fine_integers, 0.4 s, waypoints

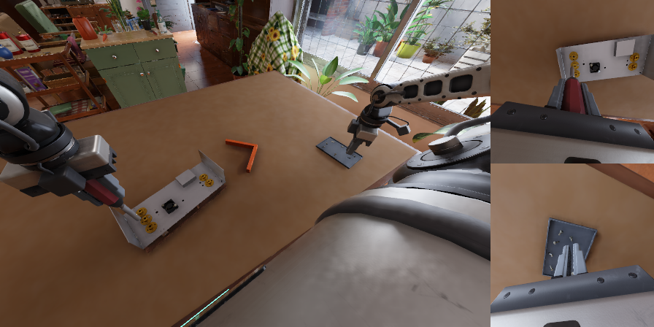R 249 -597 42, 0 0 -100, -51 86 1, 6. L 390 99 178, 0 0 -100, -13 -99 0, 28. Base. Head -33 50. Camera 105 -42 469, 54 -35 -77, -55 -84 0
24926,-59662,4166,8363,-30247,-82,630,38997,9936,17816,31330,-2039,48,2827,0,0,0,-5775,8715

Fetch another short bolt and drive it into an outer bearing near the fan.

24815,-59664,3032,8150,-30309,-92,815,39085,10062,17167,31327,-2040,38,10,2,1,1,-5754,8702
